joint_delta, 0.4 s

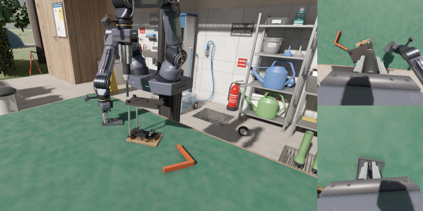R joints -34 81 -16 67 -2 42 53, 518 67 15, 0 0 -100, -37 -93 0, 11. L joints -13 31 -22 65 -9 84 -6, 541 296 382, -1 0 -100, 0 -100 0, 33. Torso joints 565. Base. Camera 1046 920 501, -70 -61 -37, -66 75 3

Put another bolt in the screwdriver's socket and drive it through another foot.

R501502500498500501499489 L500501500496501503500468 B500500500
